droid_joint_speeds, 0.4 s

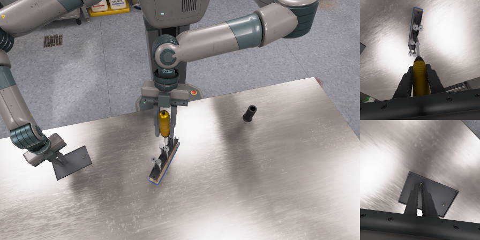R joints 67 74 -96 87 -95 61 165, 505 -597 15, 0 1 -100, -49 87 1, 10. L joints 101 0 -98 94 -104 75 -102, 611 -168 299, 39 -14 -91, 34 94 0, 33. Torso joints 749. Camera 922 -217 922, -48 15 -87, 25 97 3

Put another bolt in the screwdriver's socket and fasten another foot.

[0.00, 0.00, 0.01, -0.01, 0.00, 0.00, -0.01, 0.90, 0.00, 0.00, 0.00, -0.01, 0.00, 0.00, 0.00, 1.00, 0.000]
